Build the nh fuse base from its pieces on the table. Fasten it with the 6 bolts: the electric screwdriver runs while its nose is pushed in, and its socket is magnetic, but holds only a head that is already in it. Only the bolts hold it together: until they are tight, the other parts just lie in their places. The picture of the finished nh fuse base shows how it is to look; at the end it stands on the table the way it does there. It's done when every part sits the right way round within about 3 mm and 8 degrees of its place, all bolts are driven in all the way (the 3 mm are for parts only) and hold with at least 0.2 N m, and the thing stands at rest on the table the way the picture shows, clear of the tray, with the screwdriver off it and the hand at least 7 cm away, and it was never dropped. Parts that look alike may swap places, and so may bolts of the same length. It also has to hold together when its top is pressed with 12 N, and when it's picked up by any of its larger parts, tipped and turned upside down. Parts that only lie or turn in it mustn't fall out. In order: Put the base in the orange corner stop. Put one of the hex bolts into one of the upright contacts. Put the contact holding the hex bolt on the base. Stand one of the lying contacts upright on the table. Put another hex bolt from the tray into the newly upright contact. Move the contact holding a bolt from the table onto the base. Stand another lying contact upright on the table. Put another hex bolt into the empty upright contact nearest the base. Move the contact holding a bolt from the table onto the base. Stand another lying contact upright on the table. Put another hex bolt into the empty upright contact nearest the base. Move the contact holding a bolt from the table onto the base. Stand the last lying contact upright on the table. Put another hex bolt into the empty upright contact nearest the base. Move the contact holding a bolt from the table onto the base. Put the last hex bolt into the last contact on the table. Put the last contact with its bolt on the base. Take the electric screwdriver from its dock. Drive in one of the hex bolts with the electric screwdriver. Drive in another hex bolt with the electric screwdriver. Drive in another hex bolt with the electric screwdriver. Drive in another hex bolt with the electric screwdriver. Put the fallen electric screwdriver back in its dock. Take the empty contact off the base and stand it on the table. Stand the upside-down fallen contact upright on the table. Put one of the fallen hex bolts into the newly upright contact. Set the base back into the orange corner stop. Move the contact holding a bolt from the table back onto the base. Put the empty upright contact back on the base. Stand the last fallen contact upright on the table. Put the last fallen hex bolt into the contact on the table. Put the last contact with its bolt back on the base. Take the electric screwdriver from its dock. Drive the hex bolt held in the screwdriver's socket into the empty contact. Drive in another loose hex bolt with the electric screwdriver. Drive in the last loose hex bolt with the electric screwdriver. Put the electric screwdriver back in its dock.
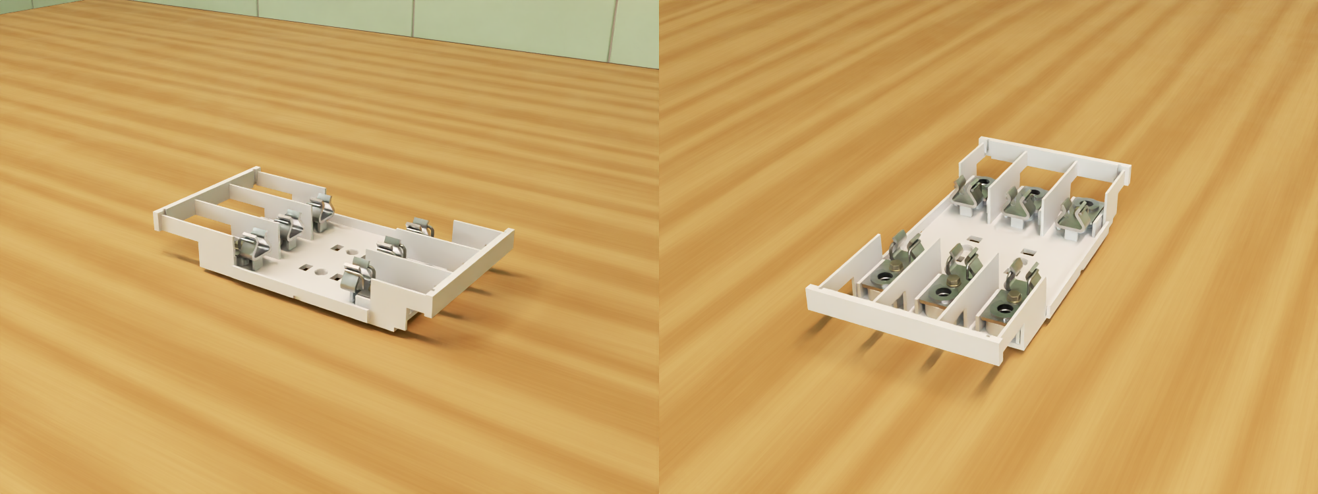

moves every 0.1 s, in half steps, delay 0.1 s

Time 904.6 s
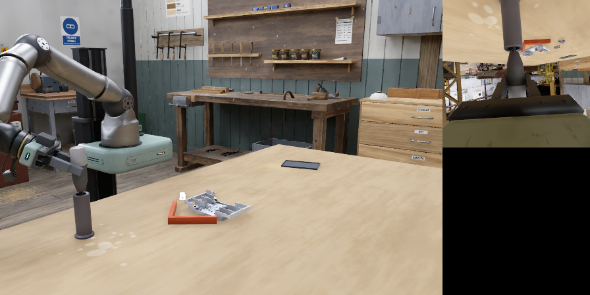C513 R417564480590542509490501599036e359493552

R500508500
R500504500
R500502500
R498502498
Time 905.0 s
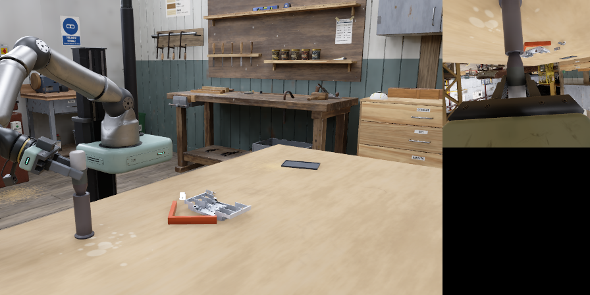C513 R417567480590542509490501599036e359494551

R498502500
hold
hold
hold
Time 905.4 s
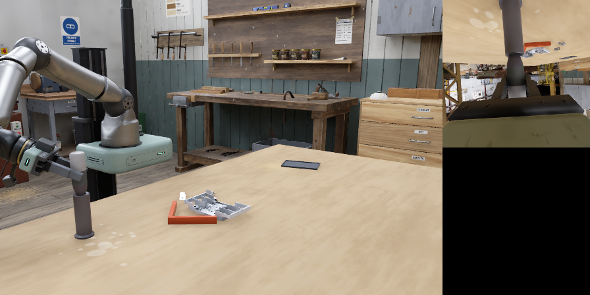C513 R417567480590542509489501599036e359495551

hold
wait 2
R500500500500500502514
R500500500500500502510
hold
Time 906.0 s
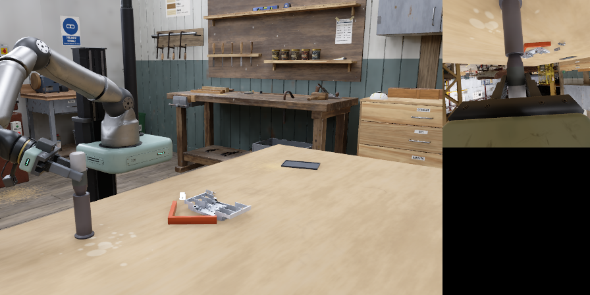C513 R417567480590542509489501599046e359494551

hold
R500500500500500500512
hold
hold
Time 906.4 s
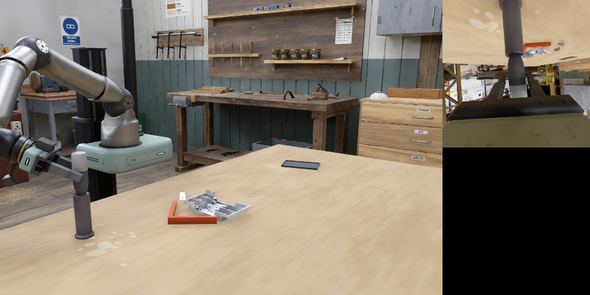C513 R417567480590542509489501599058e359494551

hold
R492496500
R478488499
R468478499
R462472498
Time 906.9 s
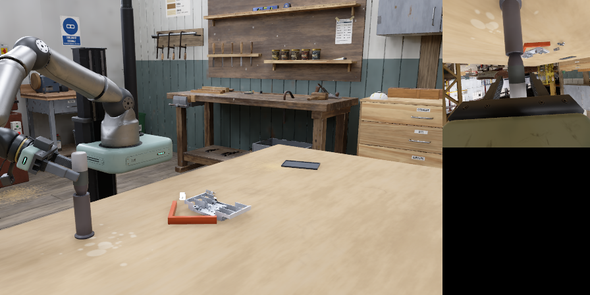C513 R415566480590542509489501599058e358494551

R462472496
R464478496
R470482497
R478484499
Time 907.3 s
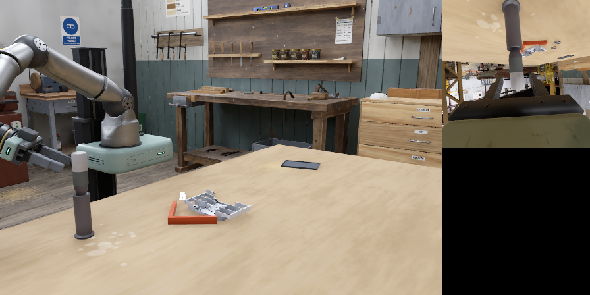C513 R405560479590542509490501599058e356493554

R486490499
R494496498
hold
hold
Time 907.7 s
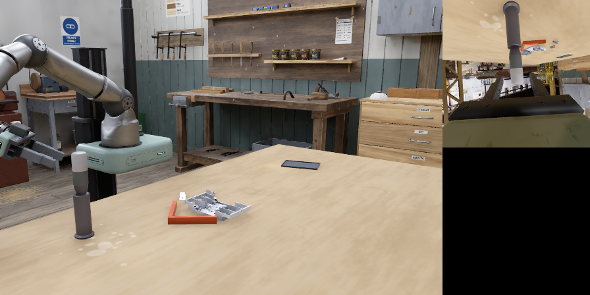C513 R403558479590542509489501599058e356493554

hold
hold
hold
hold
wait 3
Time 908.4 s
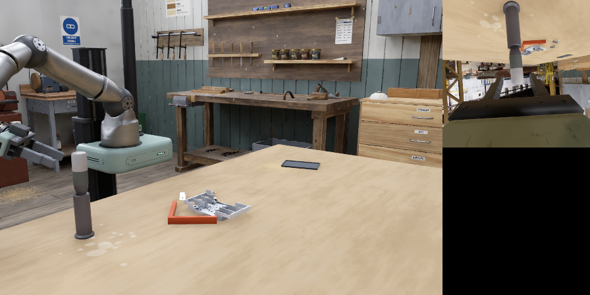C513 R403558479590542509489501599058e356493554

hold
hold
hold
hold
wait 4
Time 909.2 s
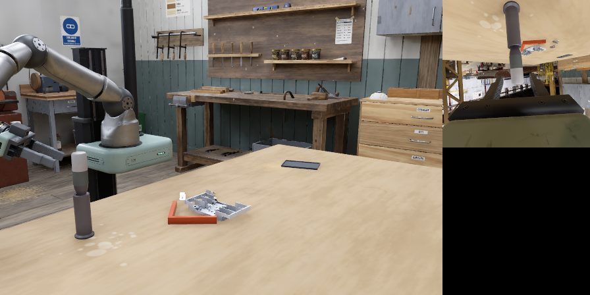C513 R403558479590542509489501599058e356493554

hold
hold
hold
hold
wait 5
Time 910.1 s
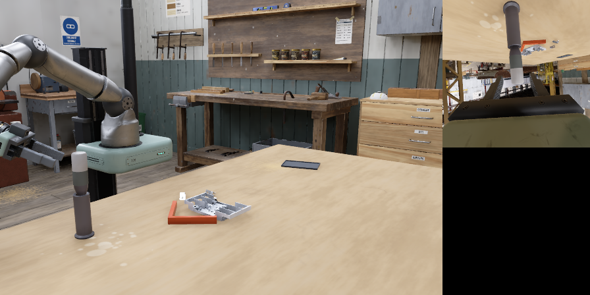C513 R403558479590542509489501599058e356493554

hold
hold
hold
hold
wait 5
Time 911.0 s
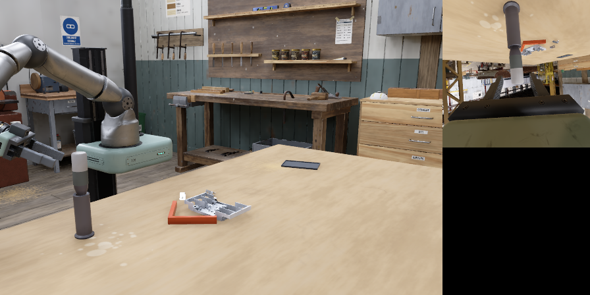C513 R403558479590542509489501599058e356493554

hold
hold
hold
hold
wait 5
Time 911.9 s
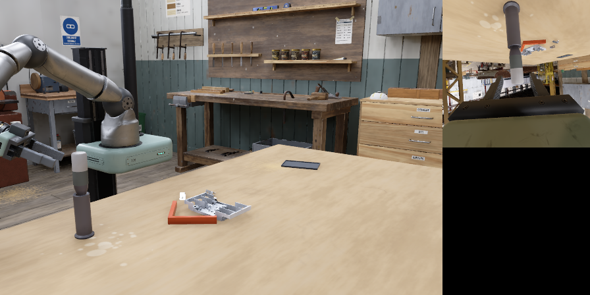C513 R403558479590542509489501599058e356493554

hold
hold
hold
hold
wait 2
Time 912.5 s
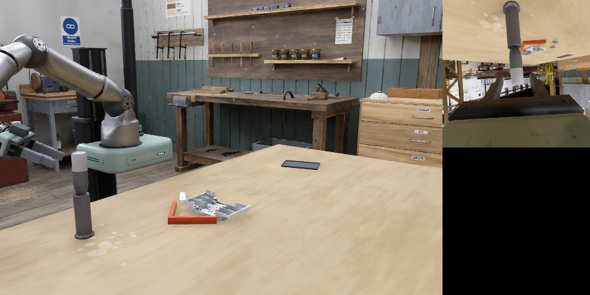C513 R403558479590542509489501599058e356493554

hold
hold
hold
hold
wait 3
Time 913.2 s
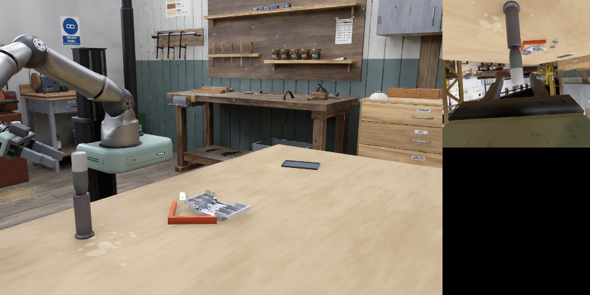C513 R403558479590542509489501599058e356493554

hold
hold
hold
hold
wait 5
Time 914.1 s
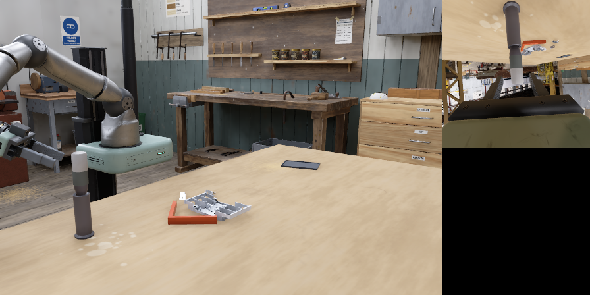C513 R403558479590542509489501599058e356493554

hold
R500500500500500500467
R503506512498504504500
R505514530499510512500
R508518552499516520500
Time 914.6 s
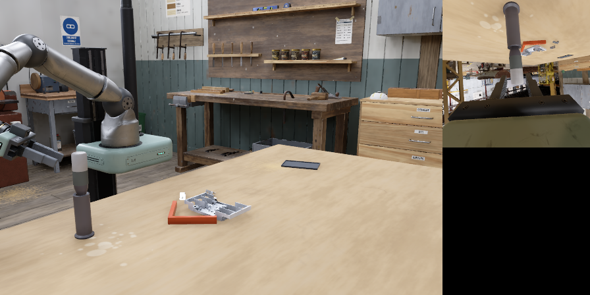C513 R403559479590543508491501600026e356491555

R511526568499522528500
R515530575501524532500
R519534573503524532500
R525536567506526534500
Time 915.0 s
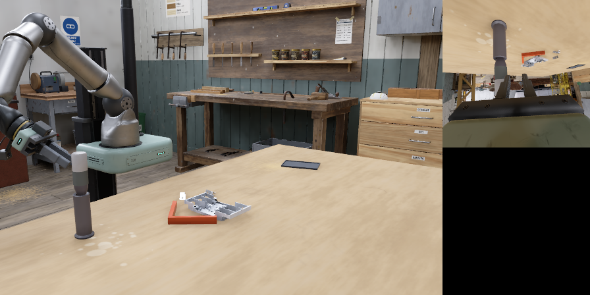C513 R407565495578562493509501600025e363469571

R531534563508528536500
R543532556510528536500
R554530552510528536500
R564528541511524532500
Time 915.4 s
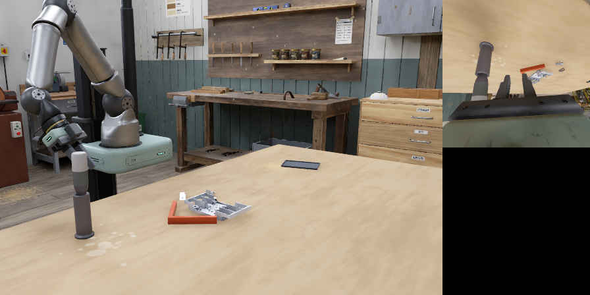C513 R413572507559579483527500596025e374459578

R571526529511520526500
R579528512511518522500
R582528502509518522500
R584526492509518520500
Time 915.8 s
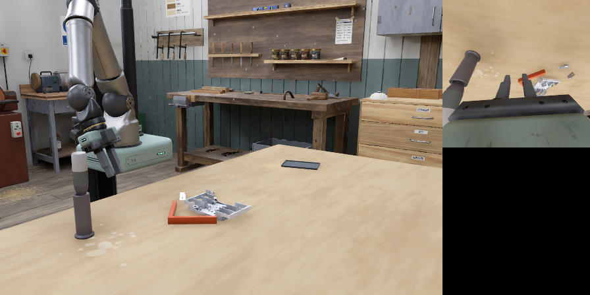C513 R429578514538591482543500590025e393455579

R585522486511516518500
R585520484511514518500
R587522484511516516500
R587522484511516516500
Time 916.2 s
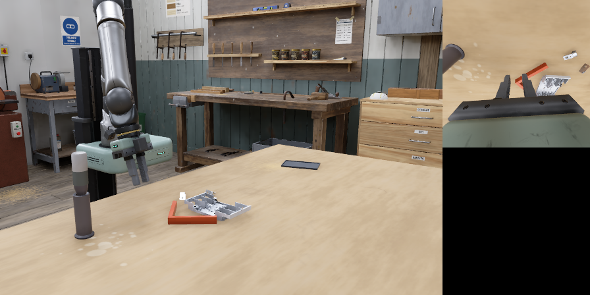C513 R448584511522596485554500584025e415458574

R585520482513516515500
R585520484513516515500
R585522486511514514500
R578518488509512512500
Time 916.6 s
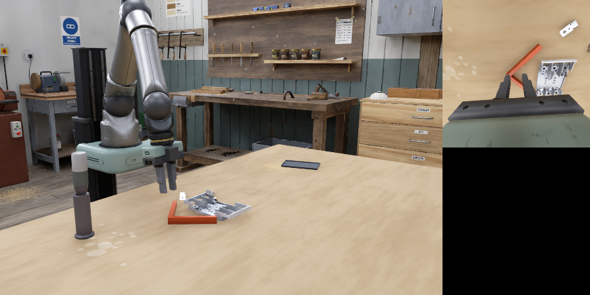C513 R467588508509599493564500577025e436467571

R560512489508510510500
R540508492506508506500
R524506495504506504500
R512502497
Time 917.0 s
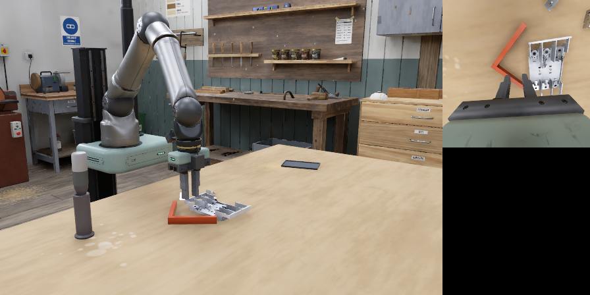C513 R481591505501600499570500571025e448476568

R504502498
hold
hold
hold
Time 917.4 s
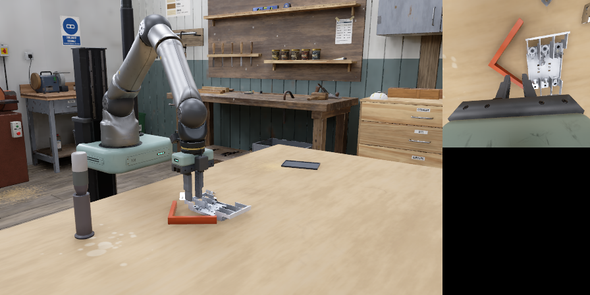C513 R482592505500600500571500570025e450477568

hold
B500504500
B500516500
B501531500
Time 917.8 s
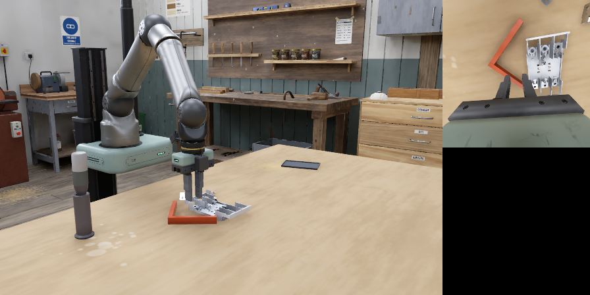C513 R483592506500600500571500570025e451477570

B501540500
B500538500
B500526500
hold
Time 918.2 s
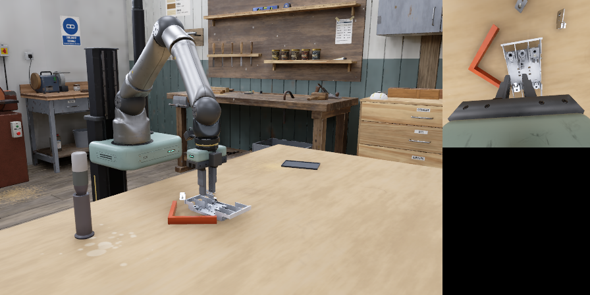C513 R492592517500600499571500571025e460477580

hold
hold
hold
hold
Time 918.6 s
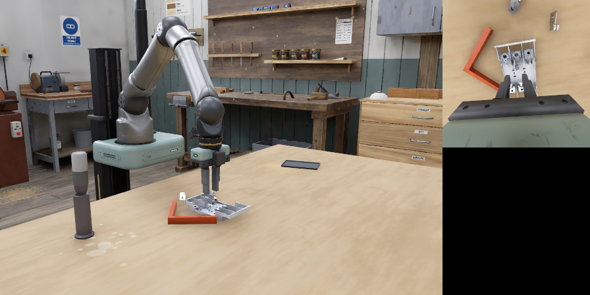C513 R493592519500600500571500570025e461477582

hold
hold
hold
hold
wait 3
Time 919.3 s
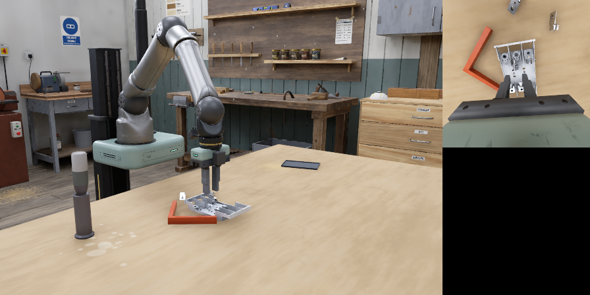C513 R493592519500600500571500570025e461477582

hold
R500502500
R500508500
R500514500
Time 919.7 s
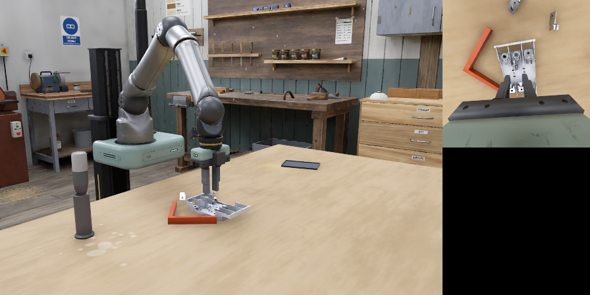C513 R493592519500600500571500570025e461477582

R500518500
R498518498
R500514500
R500510500
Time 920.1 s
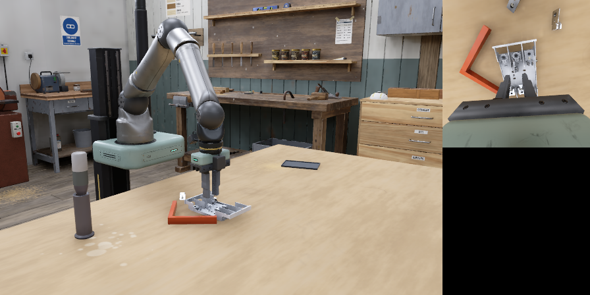C513 R493596519500600500571500570025e462479581

hold
R500502500
hold
hold
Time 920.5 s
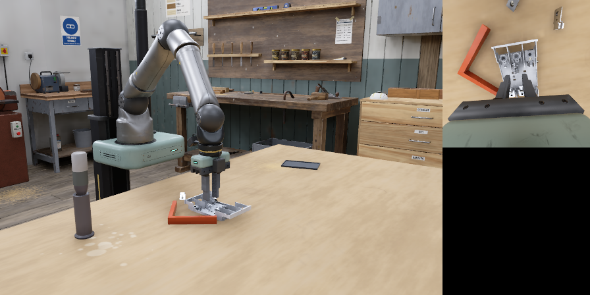C513 R493597519500600500571500570025e462480580

hold
hold
hold
hold
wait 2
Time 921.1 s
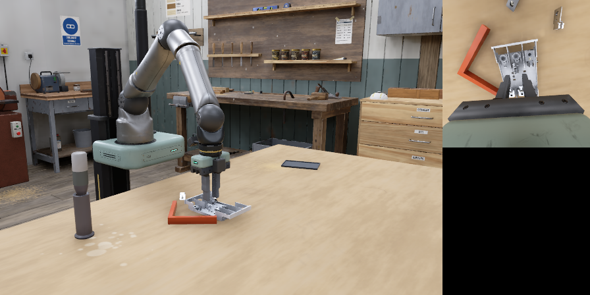C513 R493597519500600500571500570025e462480580

hold
hold
hold
hold
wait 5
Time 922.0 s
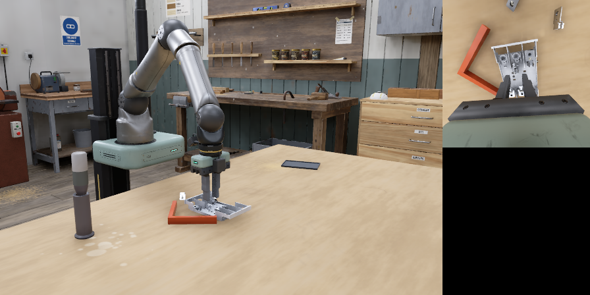C513 R493597519500600500571500570025e462480580

hold
hold
hold
hold
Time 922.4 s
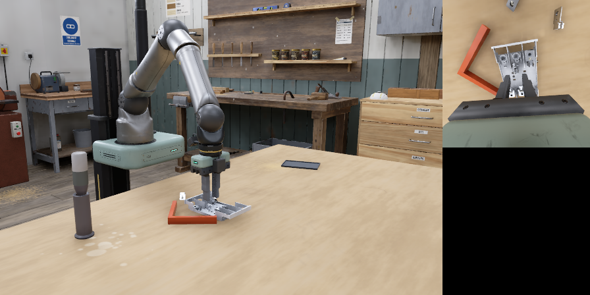C513 R493597519500600500571500570025e462480580

hold
hold
hold
hold
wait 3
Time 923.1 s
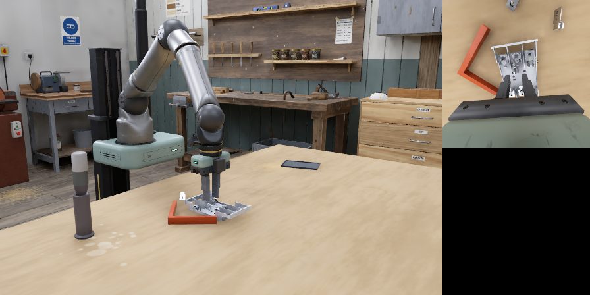C513 R493597519500600500571500570025e462480580

hold
hold
hold
hold
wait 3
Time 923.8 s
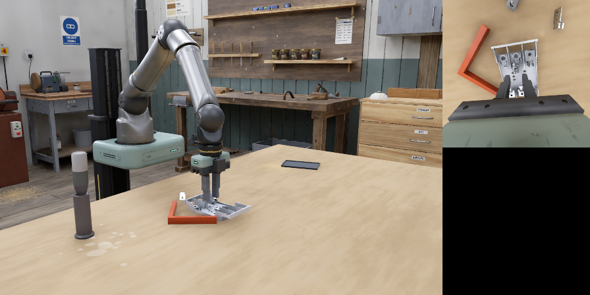C513 R493597519500600500571500570025e462480580

hold
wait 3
R500502500
R500516500
R498538500
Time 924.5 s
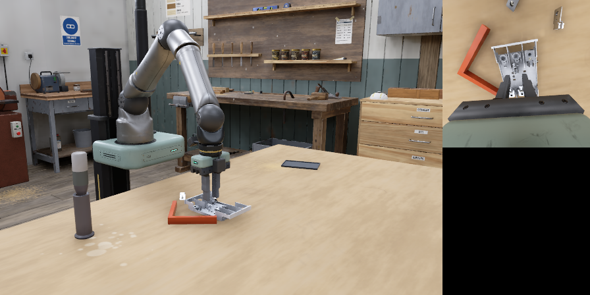C513 R493597519500600500571500570025e462480580

R496542500
R498524502
hold
hold
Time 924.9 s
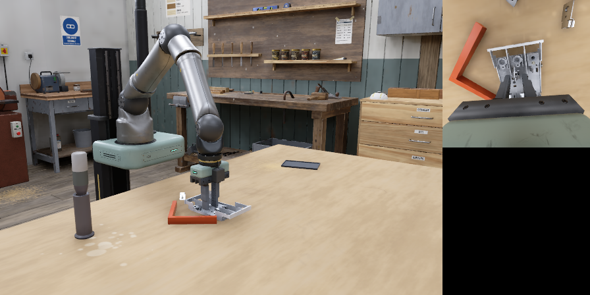C513 R493604519500600500571500570025e463483578

R500500500
hold
hold
R500500500500500500497
hold
